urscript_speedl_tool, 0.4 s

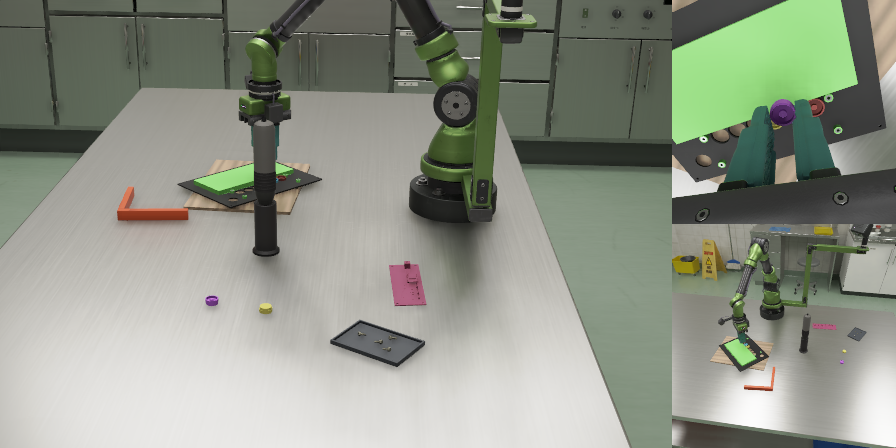R -137 645 1935, 0 100 0, 83 0 55, 20. Camera 712, 0 38 92, 100 -1 0

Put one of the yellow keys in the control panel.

speedl(in_tool([-0.072, -0.117, 0.032, -0.02, 0.01, -0.34]), a=5)
rq_move(208)
